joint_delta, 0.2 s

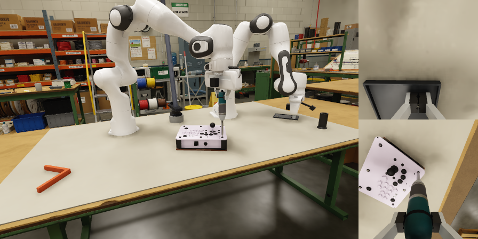R joints 28 18 15 108 -5 55 -55, 522 56 1011, 0 1 -100, 98 17 0, 34. L joints -49 24 -3 146 8 9 -22, 319 711 776, 0 0 -100, 61 -79 0, 2. Camera 1278 -384 1172, -91 29 -29, 32 95 -5

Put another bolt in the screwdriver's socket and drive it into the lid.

R499499500500500502499466 L500500500500500500500498
